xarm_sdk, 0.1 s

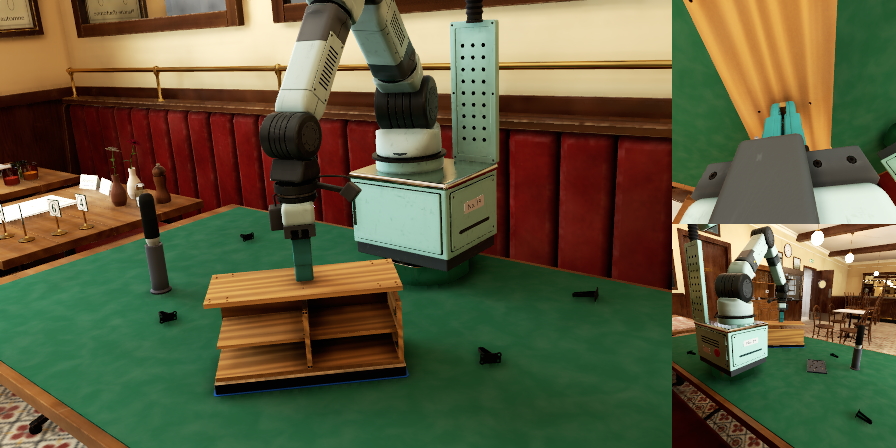R 473 99 178, 0 1 -100, -70 -72 -1, 7. Camera 1178 846 573, -69 -66 -30, -67 74 -8
arm.set_servo_cartesian([473.0, 98.6, 177.9, -179.6, 0.0, -44.3])
arm.set_gripper_position(65)

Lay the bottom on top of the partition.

arm.set_servo_cartesian([462.8, 87.7, 165.6, -179.8, 0.1, -44.4])
arm.set_gripper_position(41)
